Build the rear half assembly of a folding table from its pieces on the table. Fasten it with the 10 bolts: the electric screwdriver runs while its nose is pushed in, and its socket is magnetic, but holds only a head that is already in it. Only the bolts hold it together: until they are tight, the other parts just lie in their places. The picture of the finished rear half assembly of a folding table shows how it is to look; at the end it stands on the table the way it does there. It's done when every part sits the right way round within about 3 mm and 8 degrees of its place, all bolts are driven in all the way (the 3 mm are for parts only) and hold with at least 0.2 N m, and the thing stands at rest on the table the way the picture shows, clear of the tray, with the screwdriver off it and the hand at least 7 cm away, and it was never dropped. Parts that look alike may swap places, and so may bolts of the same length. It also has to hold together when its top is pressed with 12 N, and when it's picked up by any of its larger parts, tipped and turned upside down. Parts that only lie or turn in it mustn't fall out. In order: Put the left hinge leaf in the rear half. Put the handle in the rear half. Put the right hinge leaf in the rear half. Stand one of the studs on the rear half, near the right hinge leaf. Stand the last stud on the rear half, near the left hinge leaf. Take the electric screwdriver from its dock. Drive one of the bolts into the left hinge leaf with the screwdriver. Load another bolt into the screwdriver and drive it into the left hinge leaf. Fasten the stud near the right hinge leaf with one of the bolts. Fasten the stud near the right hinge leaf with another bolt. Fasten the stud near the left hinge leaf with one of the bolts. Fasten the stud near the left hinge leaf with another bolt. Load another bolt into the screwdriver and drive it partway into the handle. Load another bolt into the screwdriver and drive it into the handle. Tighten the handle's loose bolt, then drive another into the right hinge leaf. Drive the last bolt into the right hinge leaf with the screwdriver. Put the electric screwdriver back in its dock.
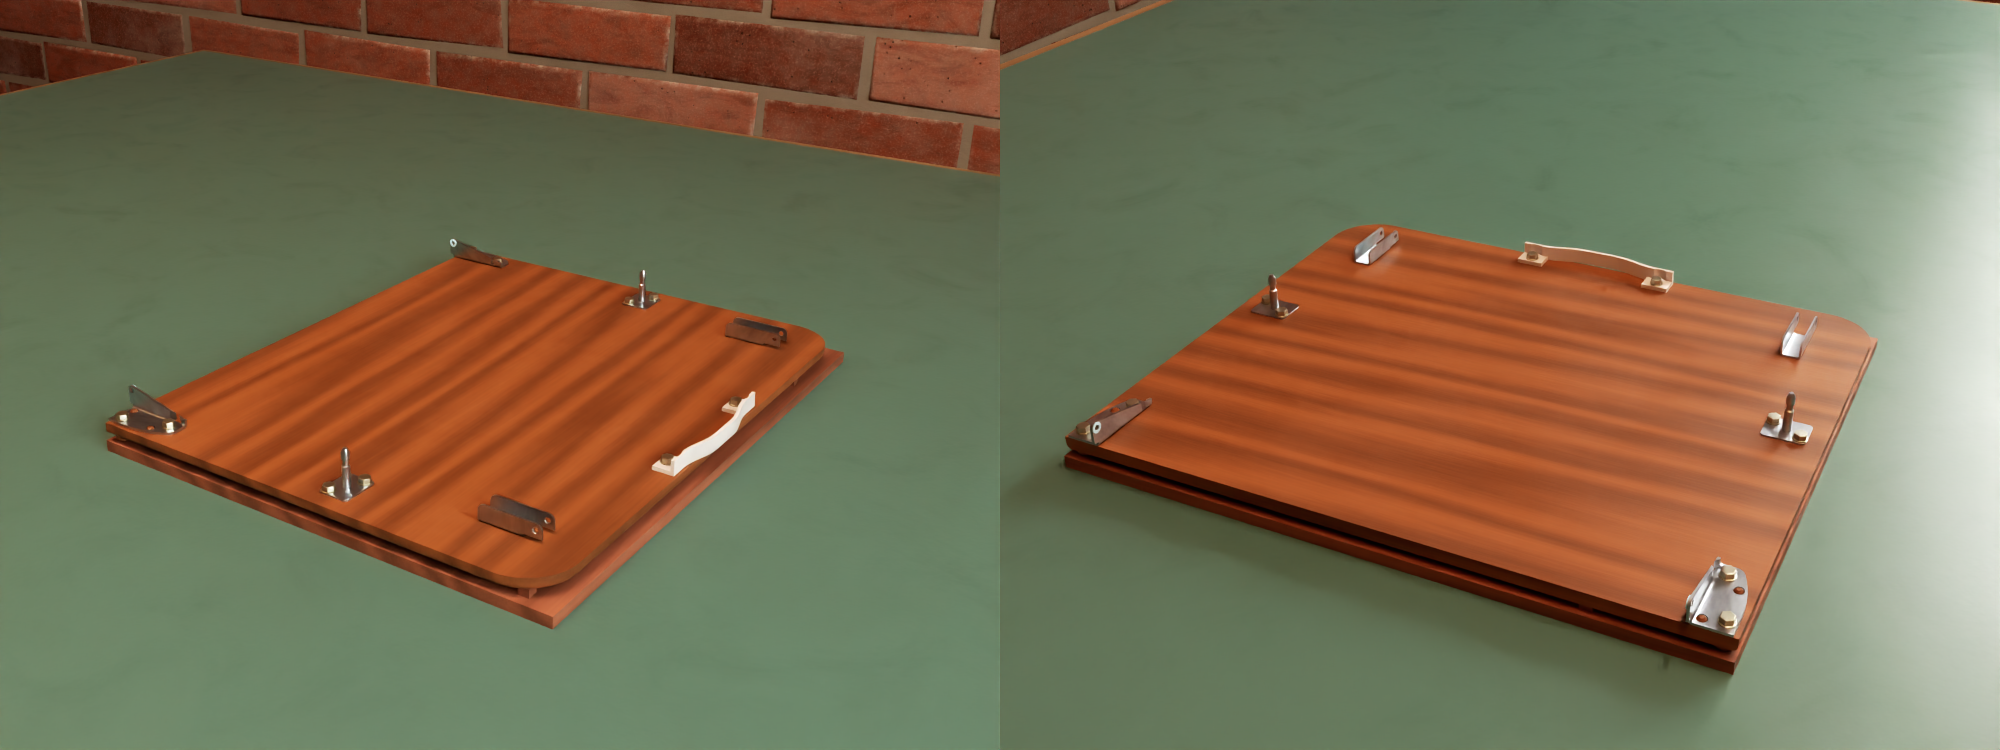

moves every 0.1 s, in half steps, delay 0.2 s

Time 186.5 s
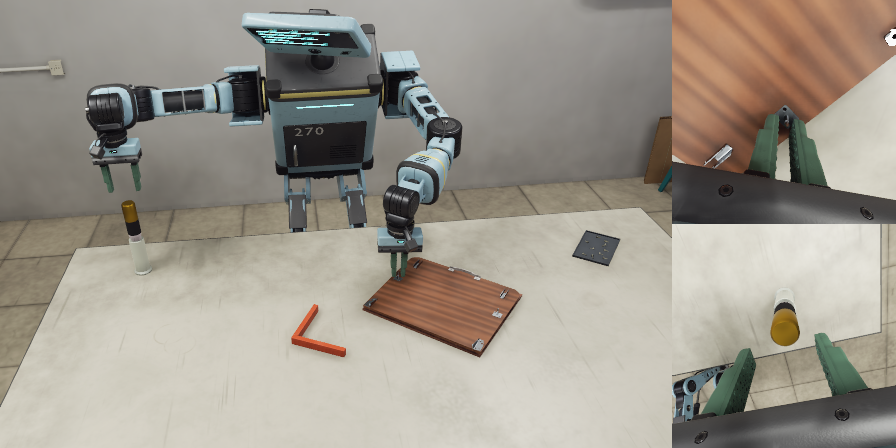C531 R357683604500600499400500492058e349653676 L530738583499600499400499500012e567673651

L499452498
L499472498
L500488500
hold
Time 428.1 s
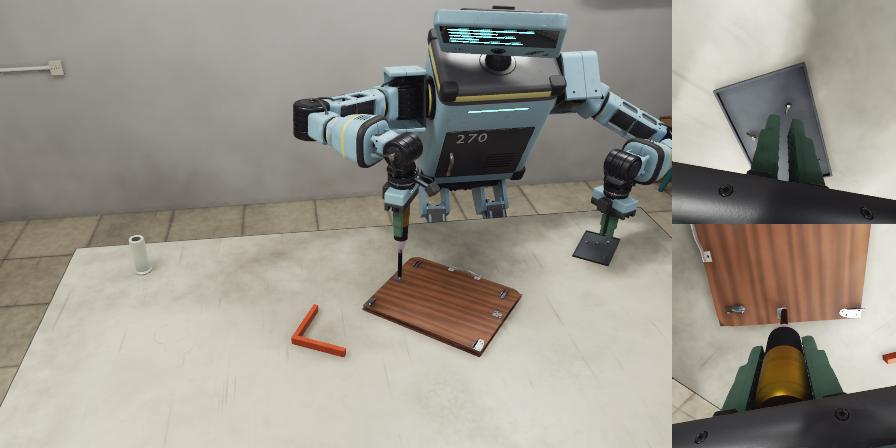C531 R531705579501600500456501410035e477651634 L679738620500600500546500411010e737695670

R501502502
R500504500
R500504500
R500502500
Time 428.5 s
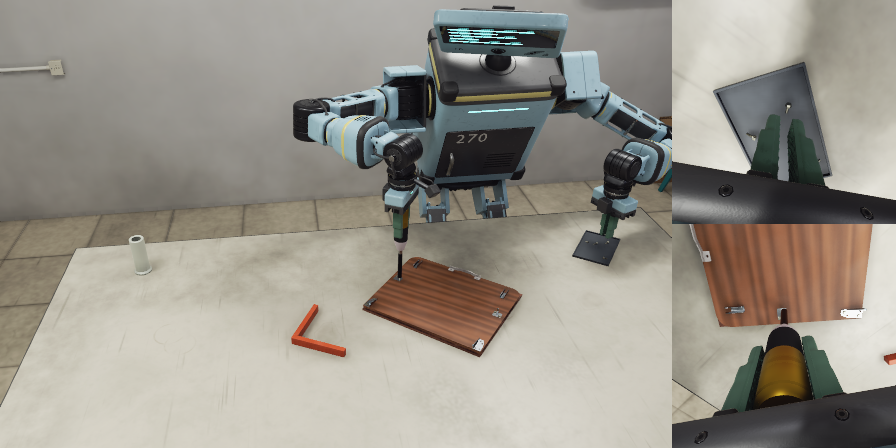C531 R531706579501600500456501410035e477651634 L679738620500600500546500411010e737695670

R501502502
R501502502
R500504500
hold
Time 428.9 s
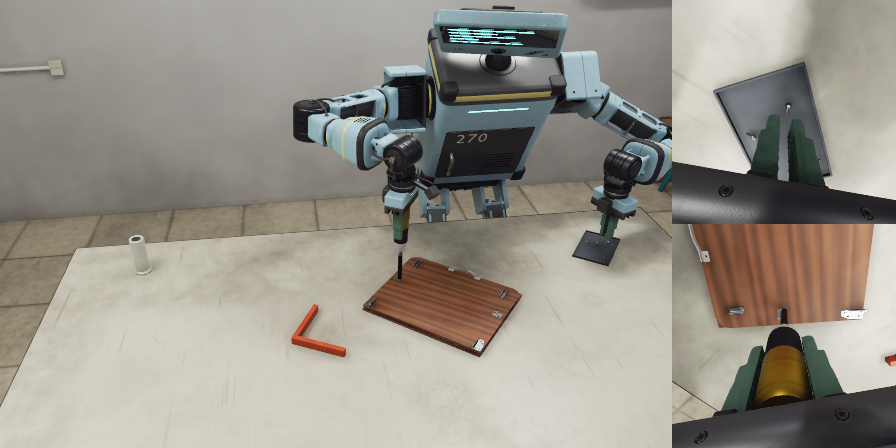C531 R531707579501600500456501410035e477652634 L679738620500600500546500411010e737695670

R500504500
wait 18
L499500498500502500500
R500504500 L499504498500512500500
R500506500 L497510499500524500500
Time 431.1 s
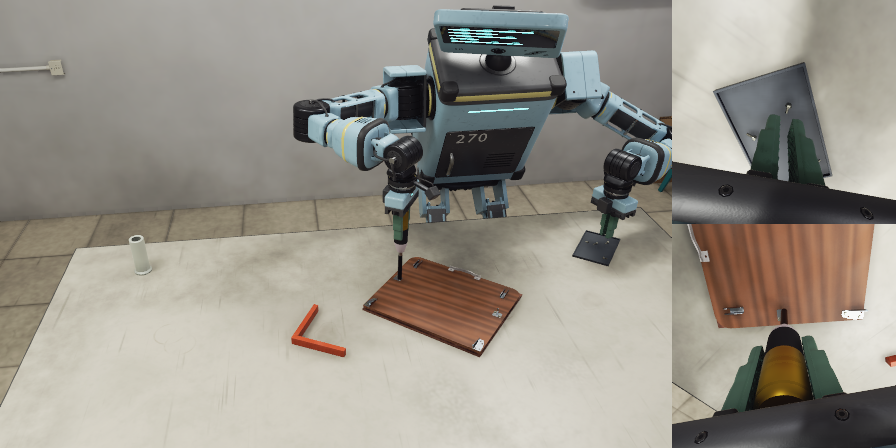C531 R531707579501600500456501410035e477652634 L679738620500600500544500410010e737695670

R502510499 L498514501500532500500
R502514499 L498514501499532498500
L500518500499522498500
R500510500 L497520499
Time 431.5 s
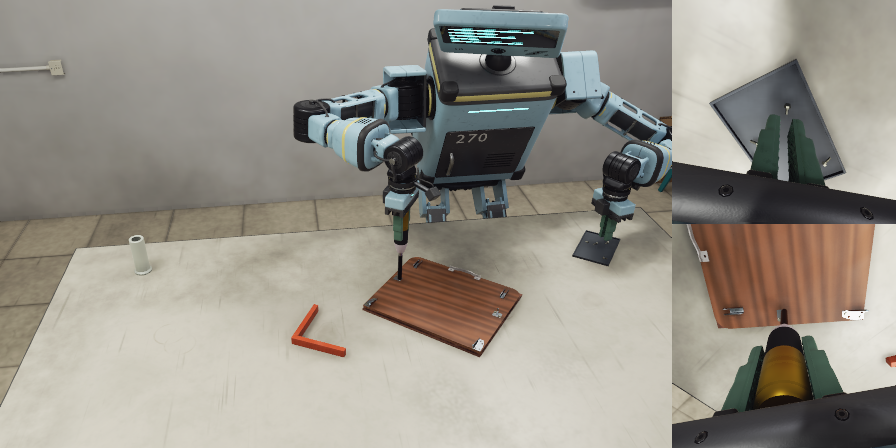C531 R532708579500600501456500410035e477652633 L679741620500600500526500403010e737695670

L499518498
R500510500 L499514498
L500510500
R500510500 L500508500
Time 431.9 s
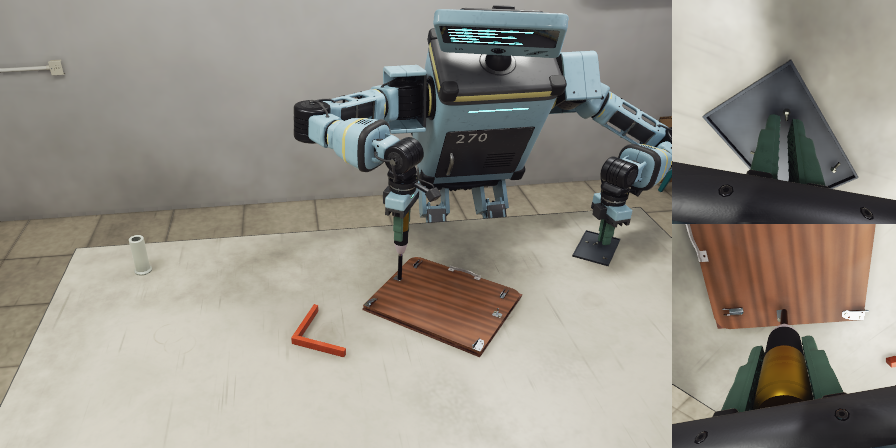C531 R532708579500600501456501410035e477652633 L679745620501600500522500402010e737696670

hold
L500502500
L500502500500500500490
hold
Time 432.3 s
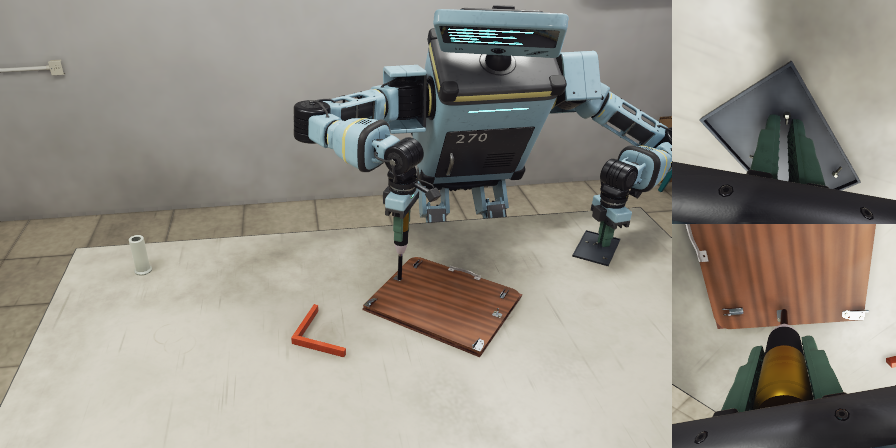C531 R532708579500600500456500410035e477652633 L679745620501600500522500402010e737697670

hold
hold
hold
hold
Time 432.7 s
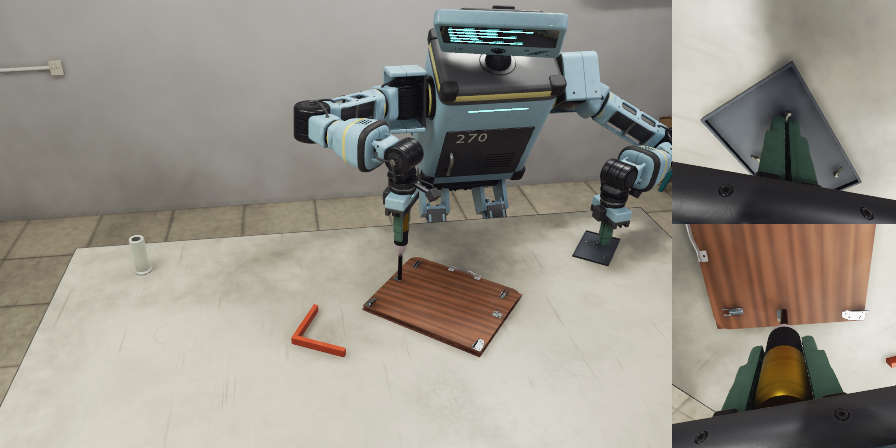C531 R532708579500600500456500410035e477652633 L679745621500600500522500402002e737697671

R498508501
hold
hold
R500510500
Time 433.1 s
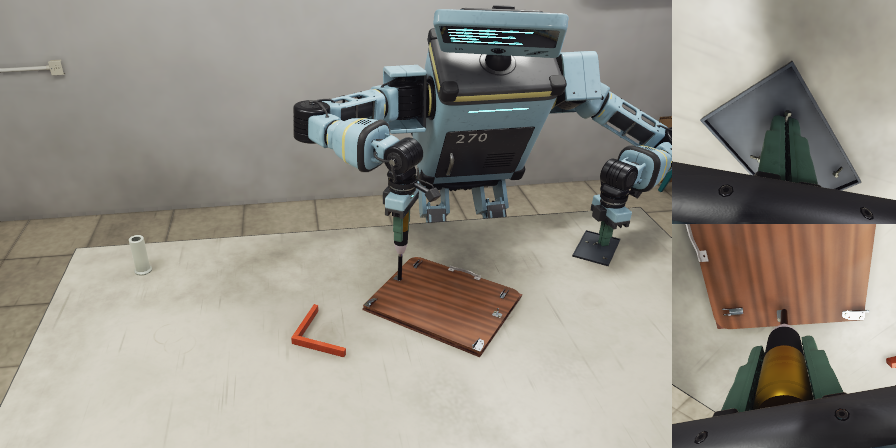C531 R531708579501600500456500410035e477652633 L679745620500600500522500402002e737697671

hold
R500510500
R500510500
hold
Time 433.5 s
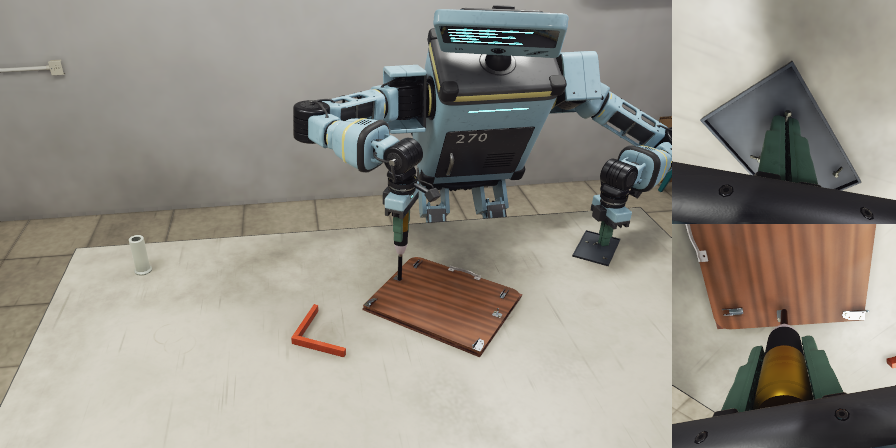C531 R531708579500600500456500410035e477652633 L679745620500600500522500402002e737697671

hold
hold
hold
R499510498
